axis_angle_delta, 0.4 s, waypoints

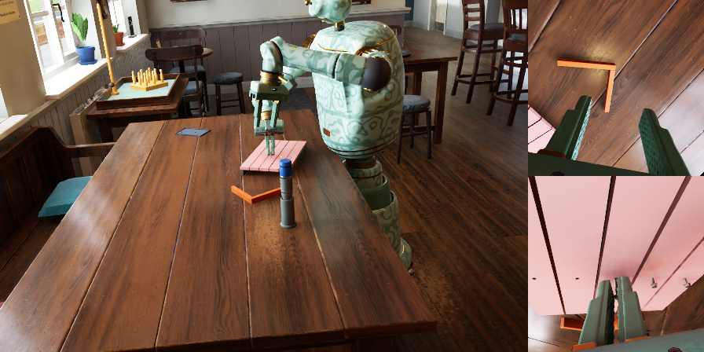R 403 22 58, 17 55 -82, -97 26 -3, 6. L 514 321 271, 21 0 -98, 96 17 21, 47. Base. Camera 937 1638 683, -27 -88 -39, -95 32 -6

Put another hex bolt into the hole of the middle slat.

right position: -0.1 -0.1 -0.3; rotation: -0.63 -0.50 -0.60 0.1; gripper: 0.0
left position: 0.0 0.0 0.0
base: 0.0 0.0 0.0
